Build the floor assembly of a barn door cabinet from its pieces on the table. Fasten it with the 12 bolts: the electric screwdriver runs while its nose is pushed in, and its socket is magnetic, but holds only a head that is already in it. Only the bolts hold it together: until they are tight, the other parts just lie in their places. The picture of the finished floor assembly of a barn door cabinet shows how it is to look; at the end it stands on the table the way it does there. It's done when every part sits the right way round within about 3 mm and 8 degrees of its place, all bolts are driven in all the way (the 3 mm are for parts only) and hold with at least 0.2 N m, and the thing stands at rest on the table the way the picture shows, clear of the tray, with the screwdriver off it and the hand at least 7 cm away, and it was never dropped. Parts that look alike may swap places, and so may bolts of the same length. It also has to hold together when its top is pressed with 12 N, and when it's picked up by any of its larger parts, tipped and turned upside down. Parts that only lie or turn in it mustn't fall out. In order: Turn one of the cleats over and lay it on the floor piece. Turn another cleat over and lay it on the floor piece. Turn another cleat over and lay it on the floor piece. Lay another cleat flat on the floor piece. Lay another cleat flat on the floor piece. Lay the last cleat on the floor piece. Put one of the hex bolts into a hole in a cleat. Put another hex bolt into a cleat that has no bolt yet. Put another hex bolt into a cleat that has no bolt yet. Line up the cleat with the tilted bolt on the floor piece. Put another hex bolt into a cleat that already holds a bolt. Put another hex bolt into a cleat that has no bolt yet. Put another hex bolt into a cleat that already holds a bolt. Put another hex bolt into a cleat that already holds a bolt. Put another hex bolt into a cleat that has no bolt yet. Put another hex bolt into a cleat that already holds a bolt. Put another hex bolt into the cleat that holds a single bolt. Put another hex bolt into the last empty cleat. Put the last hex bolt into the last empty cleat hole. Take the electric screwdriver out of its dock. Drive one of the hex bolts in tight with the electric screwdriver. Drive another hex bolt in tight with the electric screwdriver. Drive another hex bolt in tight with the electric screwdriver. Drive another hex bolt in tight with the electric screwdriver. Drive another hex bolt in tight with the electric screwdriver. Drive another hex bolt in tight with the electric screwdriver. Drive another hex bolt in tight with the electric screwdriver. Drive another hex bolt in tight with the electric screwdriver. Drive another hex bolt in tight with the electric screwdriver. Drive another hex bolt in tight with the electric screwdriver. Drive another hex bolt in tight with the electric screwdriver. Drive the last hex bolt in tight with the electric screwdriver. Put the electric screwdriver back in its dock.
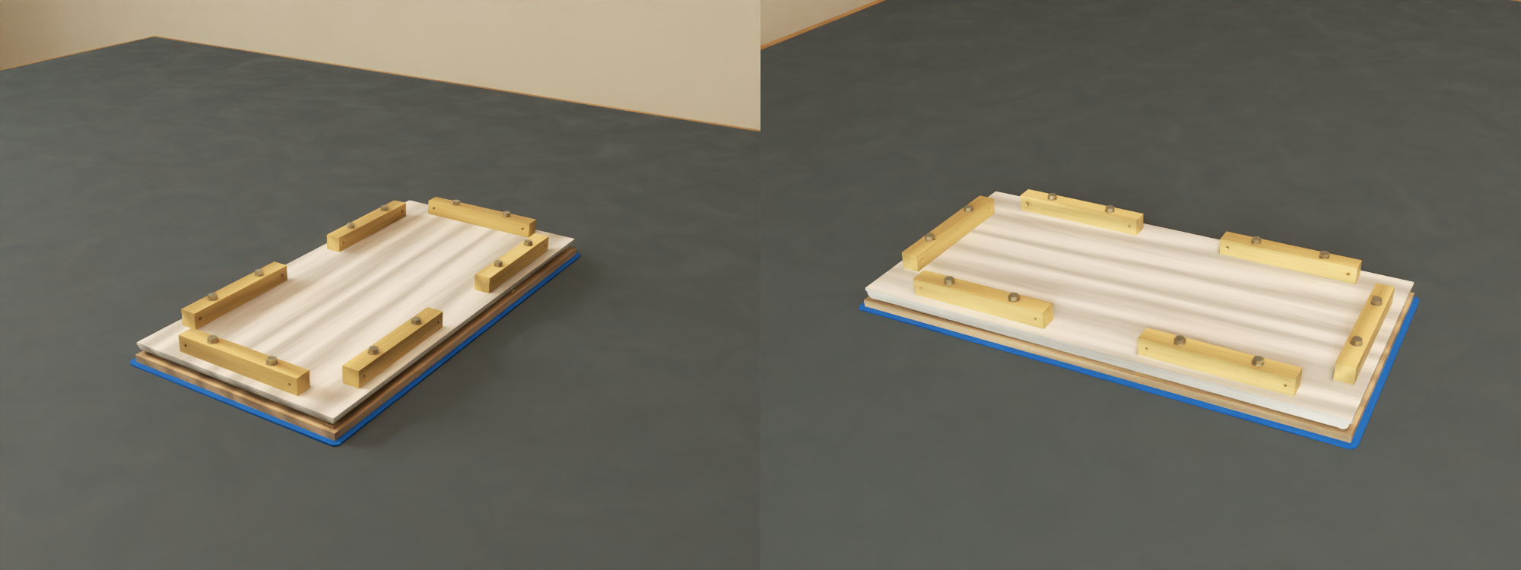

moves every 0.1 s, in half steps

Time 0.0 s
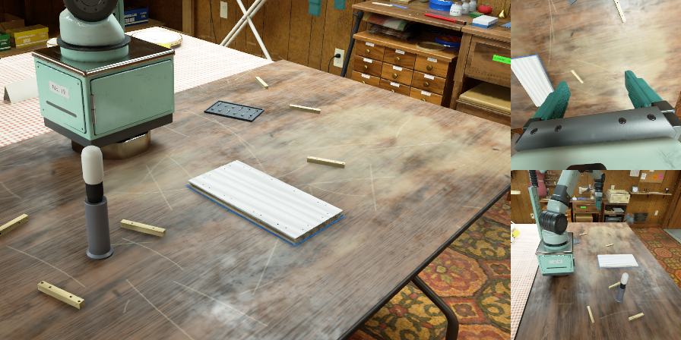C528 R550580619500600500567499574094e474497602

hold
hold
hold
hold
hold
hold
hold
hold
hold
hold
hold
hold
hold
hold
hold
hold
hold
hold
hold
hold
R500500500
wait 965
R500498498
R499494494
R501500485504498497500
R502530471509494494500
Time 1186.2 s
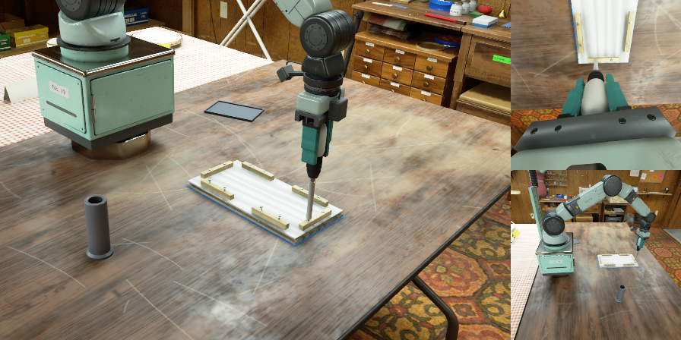C528 R535621500500600499557500582035e481520544

R496510503
hold
R498510500
hold
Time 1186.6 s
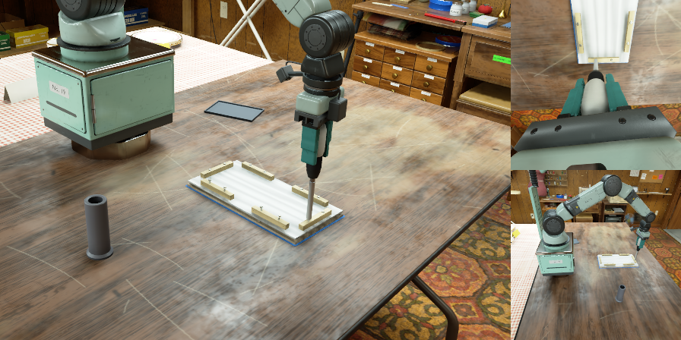C528 R535621500500600499557500582035e481520544

hold
hold
hold
R496508501
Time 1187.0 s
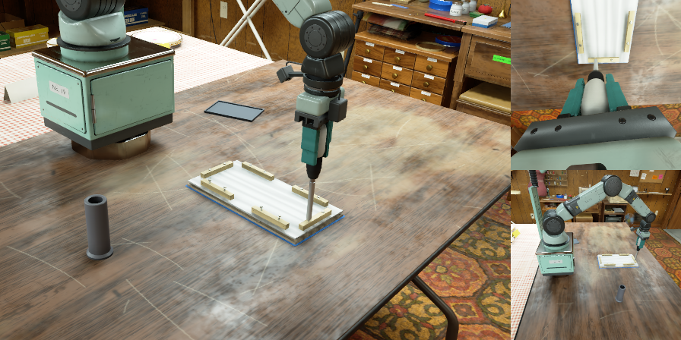C528 R535622500500600500557500582035e481520544

hold
R496510501
hold
hold
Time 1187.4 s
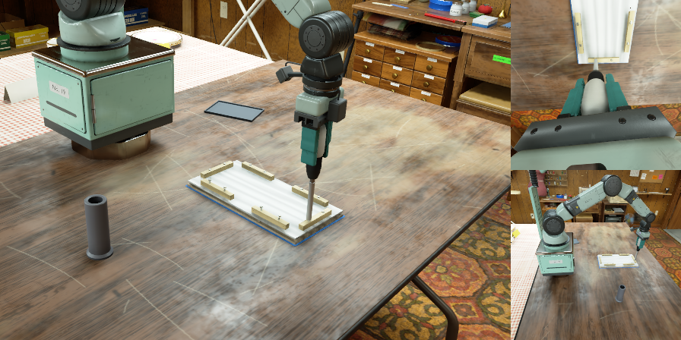C528 R535622500500600500557500582035e481520543

hold
R498508500
hold
hold
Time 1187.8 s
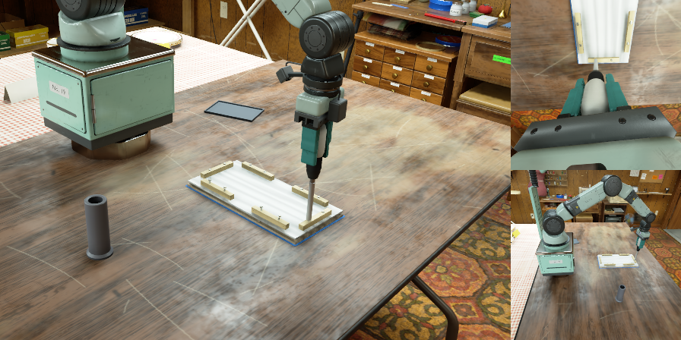C528 R535622500500600500557500582035e481520543

R498510502
hold
hold
hold
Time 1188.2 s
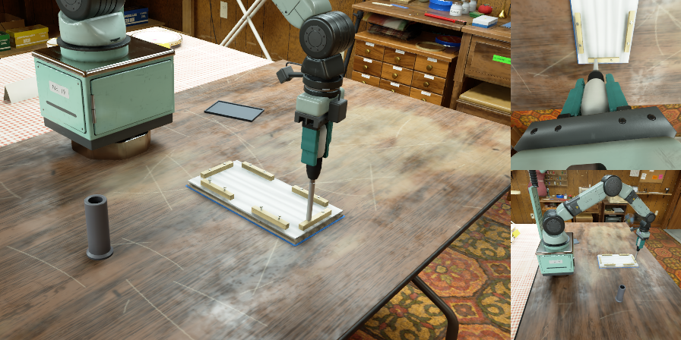C528 R535622500500600499557500582035e481520544

hold
hold
hold
hold
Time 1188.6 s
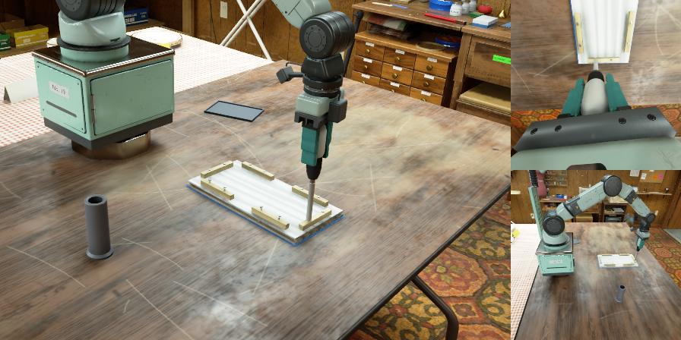C528 R535622500500600499557500582035e481520544

R498510500
hold
hold
R496508501
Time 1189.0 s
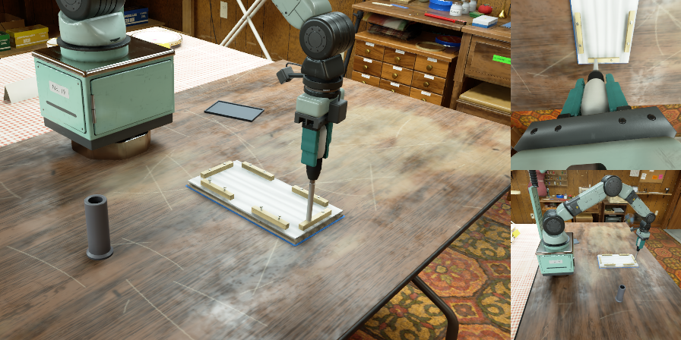C528 R535622500500600500557500582035e481520543

hold
R498508500
hold
hold
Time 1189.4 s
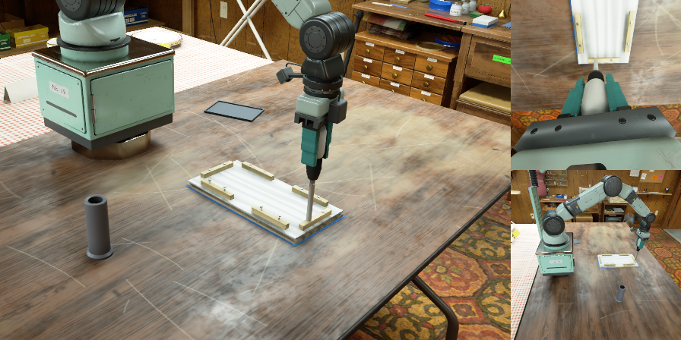C528 R535622500500600500557500582035e481520543

hold
hold
hold
hold
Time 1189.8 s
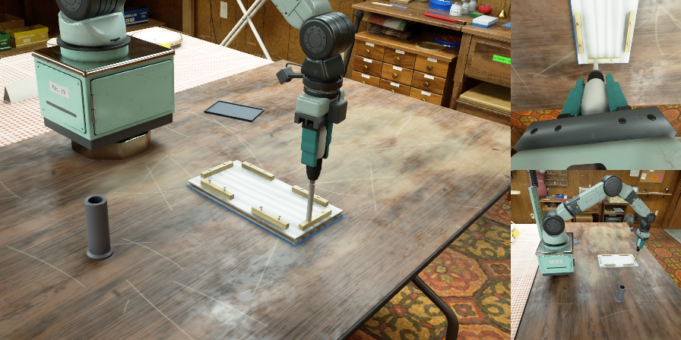C528 R535622500500600500557500582035e481520543

hold
hold
hold
hold
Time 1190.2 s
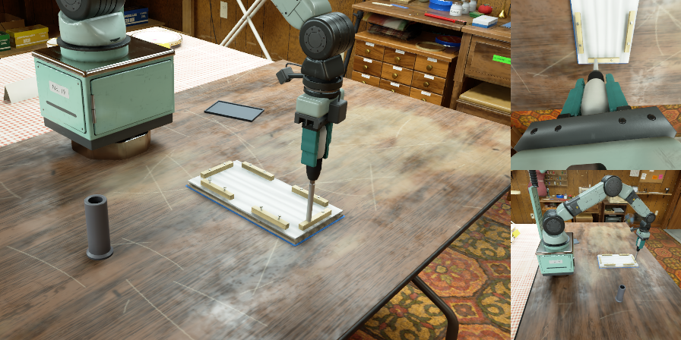C528 R535622500500600500557500582035e481520543

hold
hold
hold
hold
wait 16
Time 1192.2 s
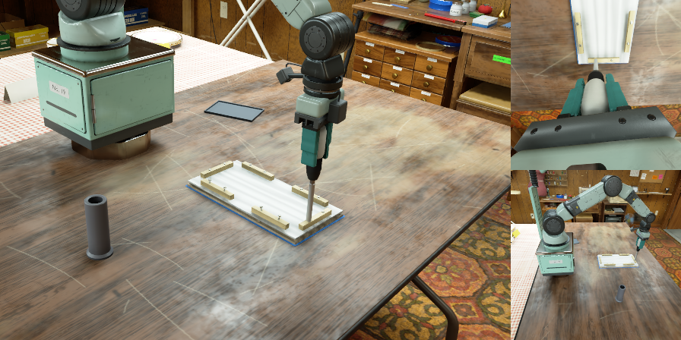C528 R535622500500600500557500582035e481520543

hold
hold
hold
hold
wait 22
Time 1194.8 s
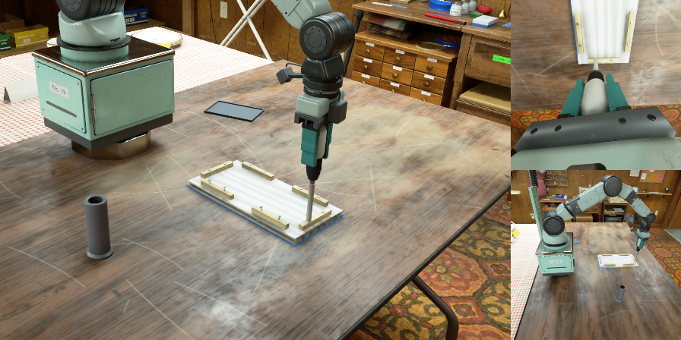C528 R535622500500600500557500582035e481520543

hold
hold
hold
hold
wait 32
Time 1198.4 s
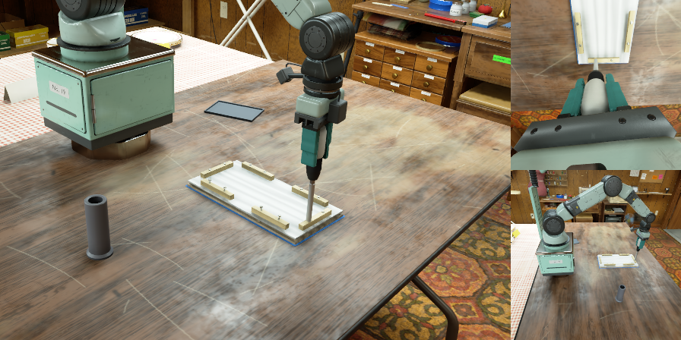C528 R535622500500600500557500582035e481520543

R498500500
R500492500
R500482500
R498472500
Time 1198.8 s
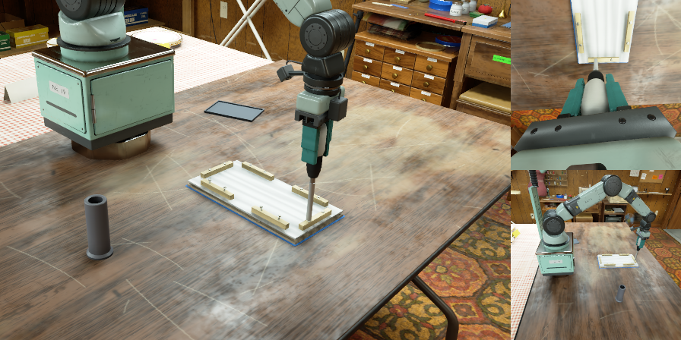C528 R535620500500600500557501582035e481520544

R482468500
R463480497
R452488495
R453494497
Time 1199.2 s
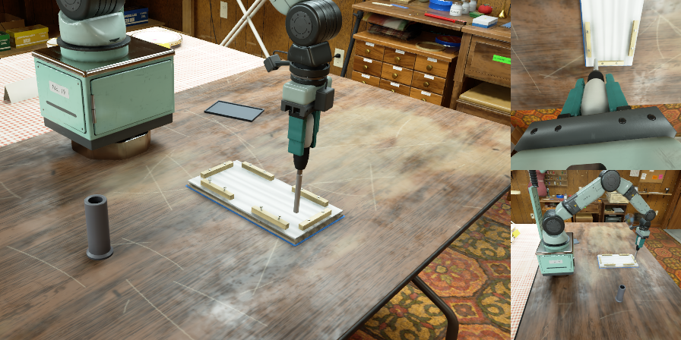C528 R527617500500600500557501582035e476514544

R461500498
R471500498
R485502499
hold
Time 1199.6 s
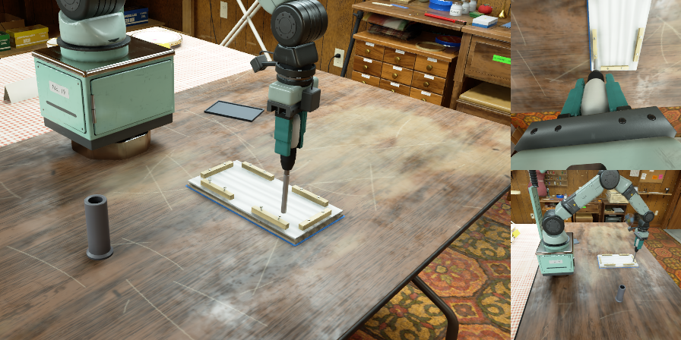C528 R522617499500600500557501582035e473511544

R498498500
hold
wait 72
R498500500
R497504505
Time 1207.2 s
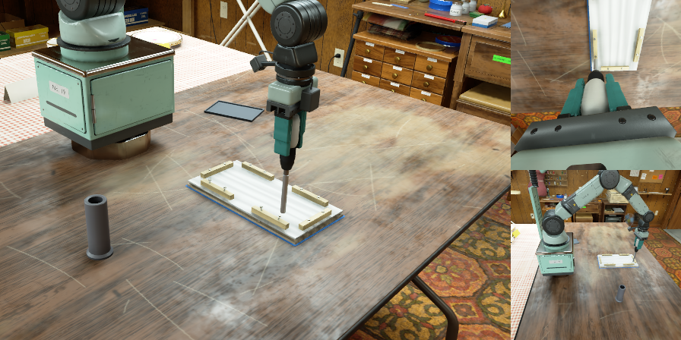C528 R522617499499600500557501582035e473511544

R493506507
R495506507
R496506503
R498504502
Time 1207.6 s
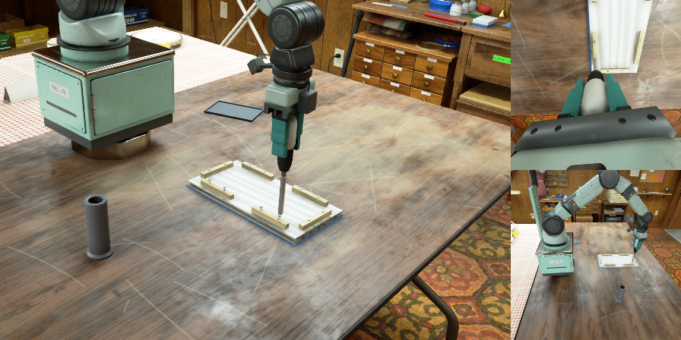C528 R521619500499600500557501582035e473511544

R498502502
hold
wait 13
R500500500
R500502498
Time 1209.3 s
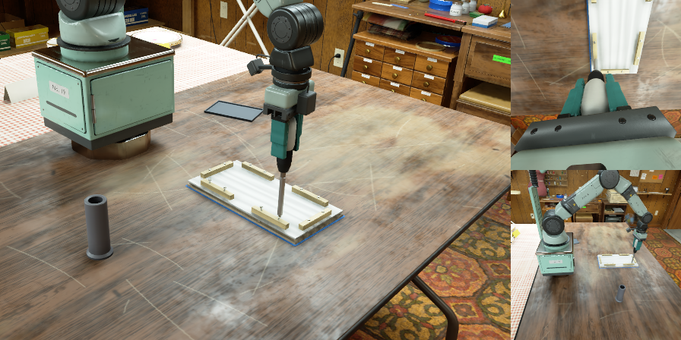C528 R521619501499600500557501582035e473511544

R498504498
R498504498
R498504500
R496506501
